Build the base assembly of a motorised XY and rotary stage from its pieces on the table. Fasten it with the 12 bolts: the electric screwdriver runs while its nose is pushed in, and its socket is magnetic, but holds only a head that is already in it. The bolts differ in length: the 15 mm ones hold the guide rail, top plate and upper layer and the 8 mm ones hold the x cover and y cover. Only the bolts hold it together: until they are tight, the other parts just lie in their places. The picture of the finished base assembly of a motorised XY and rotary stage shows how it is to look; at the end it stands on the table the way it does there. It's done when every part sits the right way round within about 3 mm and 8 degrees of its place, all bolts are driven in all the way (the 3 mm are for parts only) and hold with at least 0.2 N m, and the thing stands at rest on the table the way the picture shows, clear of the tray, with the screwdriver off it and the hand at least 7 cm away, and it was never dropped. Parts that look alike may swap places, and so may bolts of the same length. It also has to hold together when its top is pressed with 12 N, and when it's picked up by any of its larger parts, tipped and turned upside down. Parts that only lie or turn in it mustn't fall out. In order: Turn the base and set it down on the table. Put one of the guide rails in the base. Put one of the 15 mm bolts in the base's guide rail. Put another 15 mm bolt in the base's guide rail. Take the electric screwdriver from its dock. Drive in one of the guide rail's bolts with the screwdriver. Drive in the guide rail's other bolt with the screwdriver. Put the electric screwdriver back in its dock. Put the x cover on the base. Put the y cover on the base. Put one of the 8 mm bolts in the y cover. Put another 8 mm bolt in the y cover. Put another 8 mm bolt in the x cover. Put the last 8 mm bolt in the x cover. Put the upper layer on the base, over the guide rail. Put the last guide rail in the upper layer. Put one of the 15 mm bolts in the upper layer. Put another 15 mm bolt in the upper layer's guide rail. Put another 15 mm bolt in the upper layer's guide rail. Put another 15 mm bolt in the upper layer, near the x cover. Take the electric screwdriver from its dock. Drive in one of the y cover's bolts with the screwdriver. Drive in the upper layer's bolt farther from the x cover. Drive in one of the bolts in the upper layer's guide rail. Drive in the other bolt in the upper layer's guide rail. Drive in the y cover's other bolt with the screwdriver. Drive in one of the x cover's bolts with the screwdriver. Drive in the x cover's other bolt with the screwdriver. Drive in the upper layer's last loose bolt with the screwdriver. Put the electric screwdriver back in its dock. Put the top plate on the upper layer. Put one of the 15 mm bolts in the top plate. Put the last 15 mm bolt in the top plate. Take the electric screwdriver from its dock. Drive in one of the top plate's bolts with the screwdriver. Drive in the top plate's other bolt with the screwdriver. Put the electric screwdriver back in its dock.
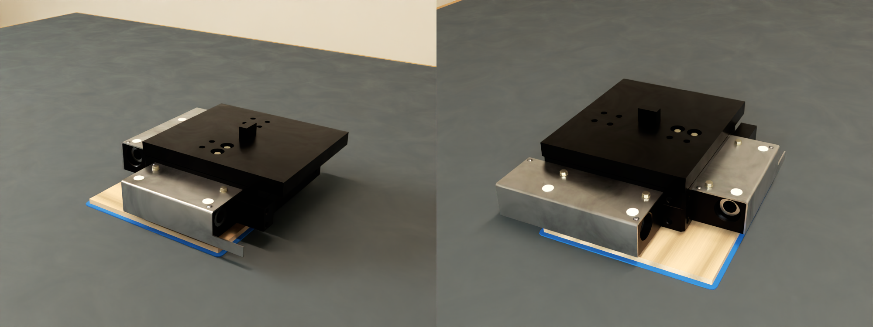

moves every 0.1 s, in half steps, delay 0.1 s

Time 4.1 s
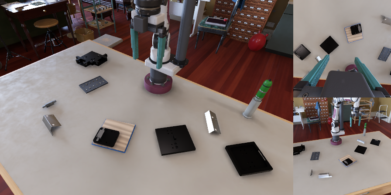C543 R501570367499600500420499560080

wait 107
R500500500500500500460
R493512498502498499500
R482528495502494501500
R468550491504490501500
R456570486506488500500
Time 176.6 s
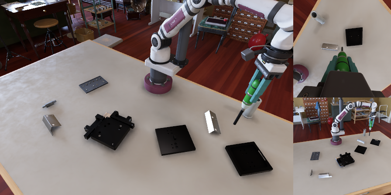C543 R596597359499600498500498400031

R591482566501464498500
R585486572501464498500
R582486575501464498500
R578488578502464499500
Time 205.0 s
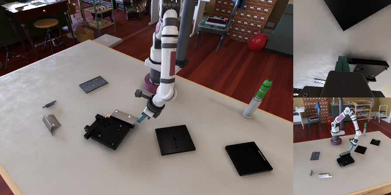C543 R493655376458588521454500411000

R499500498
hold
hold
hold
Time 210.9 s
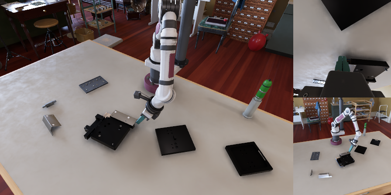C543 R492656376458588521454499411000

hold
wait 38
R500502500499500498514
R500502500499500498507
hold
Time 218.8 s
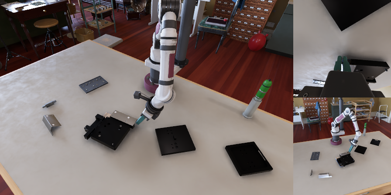C543 R492657376458589521454499411004

R519492492
R513472494
R497452497
R468446499502502493500
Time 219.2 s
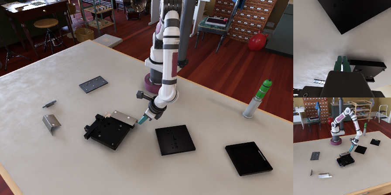C543 R495652374458589520455499411004

R441452499505506488500
R418470500505508484500
R404488500503506482500
R399496499499504484500
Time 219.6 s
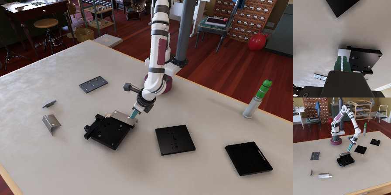C543 R481644374469592524451506413004

R398496500497502484500
R394494501496498487500
R394494501492496488500
R396496501490494488500
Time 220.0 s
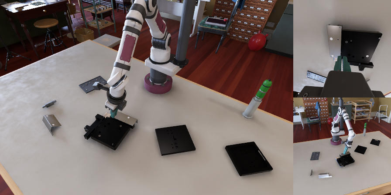C543 R459643374481596522452510413004

R396496501489490491500
R396494501486486496500
R394492501486484496500
R394492501485482498500
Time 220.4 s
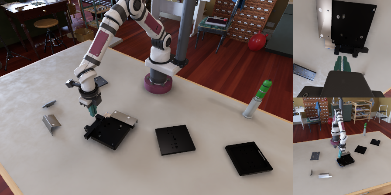C543 R437642375487598512459506409004

R394492501484480501500
R392492502485478505500
R394494501485476507500
R400494501486476509500
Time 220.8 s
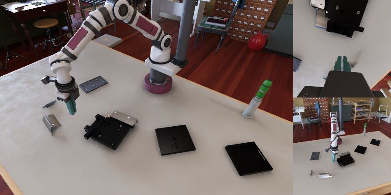C543 R415640375486599500473496404004

R410494500486478510500
R433496500490482509500
R458498498494488508500
R480500498
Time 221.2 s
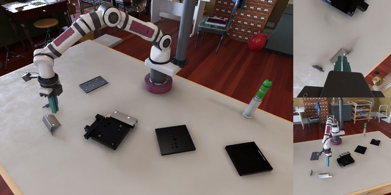C543 R399639376483598490488488402004

hold
hold
hold
hold
hold
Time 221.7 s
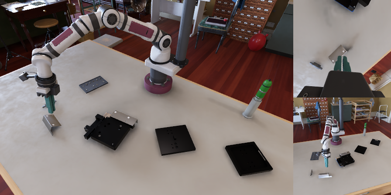C543 R398639375481598489489487402004

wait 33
R498500501498502501540
R496502499498510499540
R494504500495520497540
R491506499491536497540
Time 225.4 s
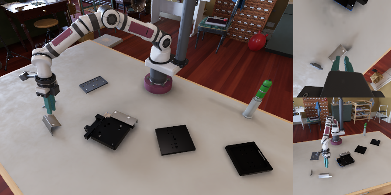C543 R396639375481597488478484404036

R487508498486550496531
R484510496484558495500
R484512496483560493500
R484512496483560493500
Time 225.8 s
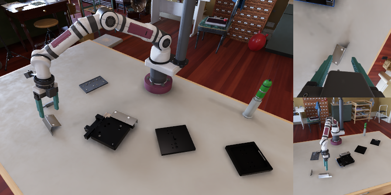C543 R393641375480597485444476420060

R484512496483560493500
R484510495483560493500
R484510495483562493500
R484512496481562493500
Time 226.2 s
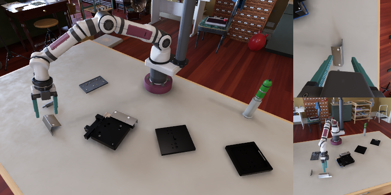C543 R390643374478596483414473457060

R483510499481560493500
R485510498483560491500
R484510496482560489500
R484510496480560489500
